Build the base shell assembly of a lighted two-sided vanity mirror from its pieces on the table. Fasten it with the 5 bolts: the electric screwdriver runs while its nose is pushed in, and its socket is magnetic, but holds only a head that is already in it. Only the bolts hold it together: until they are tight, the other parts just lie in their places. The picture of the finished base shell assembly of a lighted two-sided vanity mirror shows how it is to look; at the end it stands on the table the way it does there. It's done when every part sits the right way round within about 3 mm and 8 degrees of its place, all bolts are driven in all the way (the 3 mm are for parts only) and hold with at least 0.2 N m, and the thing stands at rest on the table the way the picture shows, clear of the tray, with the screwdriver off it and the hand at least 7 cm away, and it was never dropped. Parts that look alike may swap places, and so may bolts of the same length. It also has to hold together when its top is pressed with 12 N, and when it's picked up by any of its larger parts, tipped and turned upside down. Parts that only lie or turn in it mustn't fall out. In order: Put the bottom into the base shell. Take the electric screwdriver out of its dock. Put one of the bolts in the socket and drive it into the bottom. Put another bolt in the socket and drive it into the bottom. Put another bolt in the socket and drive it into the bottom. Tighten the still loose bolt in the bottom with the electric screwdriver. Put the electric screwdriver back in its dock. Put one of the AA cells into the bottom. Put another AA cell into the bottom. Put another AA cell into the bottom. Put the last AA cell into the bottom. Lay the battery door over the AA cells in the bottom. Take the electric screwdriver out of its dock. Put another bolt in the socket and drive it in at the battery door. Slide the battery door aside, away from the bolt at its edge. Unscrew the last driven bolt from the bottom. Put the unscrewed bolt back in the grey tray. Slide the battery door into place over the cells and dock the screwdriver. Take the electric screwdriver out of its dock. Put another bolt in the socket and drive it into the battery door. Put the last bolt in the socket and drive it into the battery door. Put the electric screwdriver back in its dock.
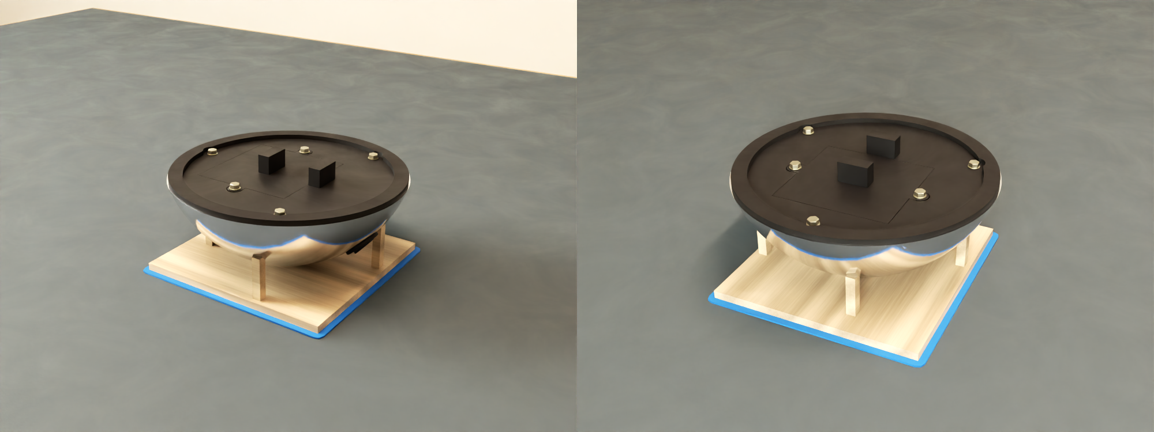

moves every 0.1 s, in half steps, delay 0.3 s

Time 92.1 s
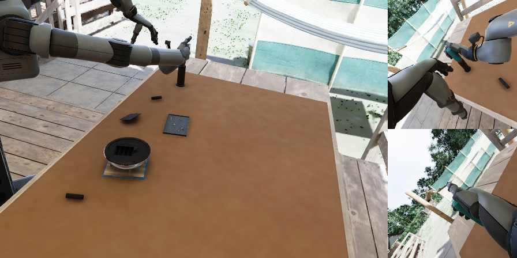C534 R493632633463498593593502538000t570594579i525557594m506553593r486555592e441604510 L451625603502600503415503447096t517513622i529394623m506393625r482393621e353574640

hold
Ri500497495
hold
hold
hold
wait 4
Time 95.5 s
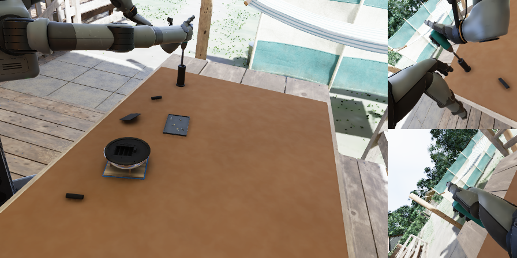C534 R494605634463497593593504537000t571593579i525554593m506550591r487550590e444587506 L451625603502600503415503447096t517513622i529394623m506393625r482393621e353574640

R500500500m500498495r500498497
Rm500498495r500498497
Ri500497495m500498495r500498497
R497496499497500499500r500498497
R501498496m500498495r500498497 L501498496 B501500496
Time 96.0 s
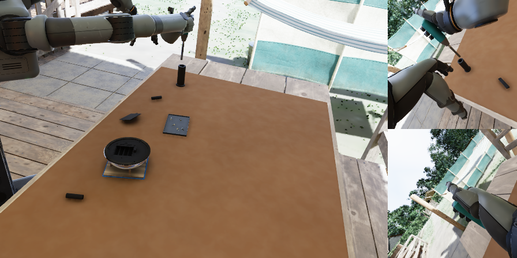C534 R495597634463498593593504537000t571593579i525553592m506548589r487547588e444580505 L451625603502600503415503447096t517513622i529394623m506393625r482393621e353574640

R506498487497502499500i500497495r500498497 L505498490500502500500 B502500488
R517498471500506500500m500498495r500498497 L515500478500506500500 B503500477
R527498452500508500500r500498497 L521500465500508500500 B504500468
R530500442500508500500m500498495r500498496 L523498458500508500500 B505500460
R524496447499506498500i500497495 L519498459502508499500 B505500453
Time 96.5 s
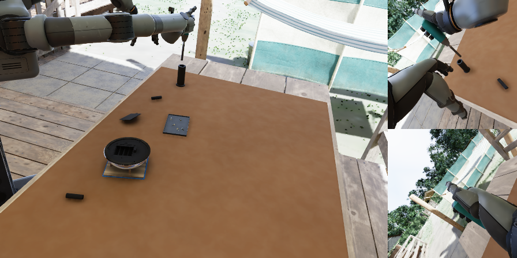C534 R496597631465499594594504535000t572593579i525552592m506547589r487546587e444580503 L452625601502600503414503449096t517513622i529394623m506393625r482393621e356574639

R516498456497506499500m500498495e502506463 L513500466502506499500 B506500447
R511496460497506499500r500498496 L508500469500506500500e519502483 B507500440
R511498460498506501500i500497494m500498494 L508498469500506500500 B507499435
R509496461500504500500 L508498469499506498500 B507499429
R504500463500504500500r500498496 L503502471500506500500 B508499424
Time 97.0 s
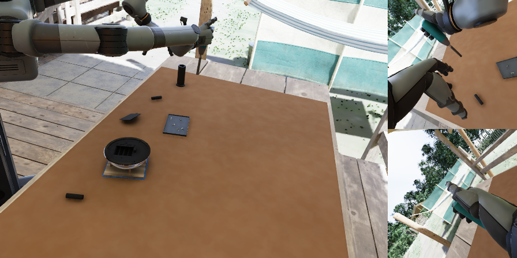C534 R521597590488498599599504512000t572593579i525551592m506545588r487544585e443582474 L471625571502600503405503470096t517513622i529394623m506393625r482393621e384576629

R501494468499504498500 L501496474 B508499422
R498496477m500498494 L500496481500502500500 B508499422
R494498489498502501500r500498496 L497498492499502498500 B508499421
R494496496 L497498497499502498500 B509499420
B508499422
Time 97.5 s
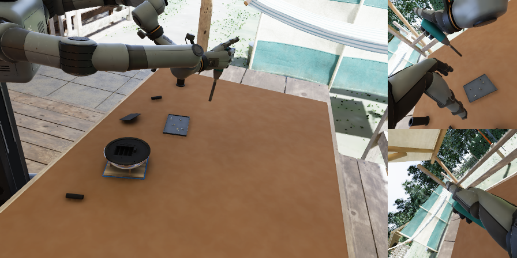C534 R538597525520498598598504480000t572593578i525550591m506544587r487543584e428583439 L485625524502600501400502503096t517513622i529394623m506393625r482393621e419575606

R500496500 L498498501 B508499424
R501498508i500498494r500498496 L498498507500498500500 B507499428
R502496518498498501500 L501498515 B507499432
R505498526498496501500 L505498520500496500500 B506499439
R511496532500496500500i500498494 L509498524500496500500 B505499444
